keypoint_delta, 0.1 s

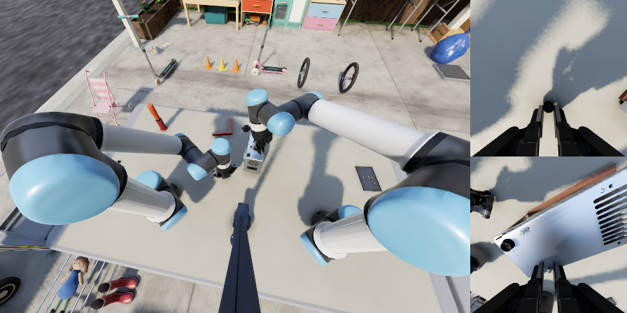R 129 652 404, 19 97 -16, 65 0 76, 14. L -54 813 331, 1 100 -5, 94 0 34, 15. Camera 846, 0 87 49, 100 0 0

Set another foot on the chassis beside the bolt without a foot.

R500501500497500497503500504 L502502493482500506511500516
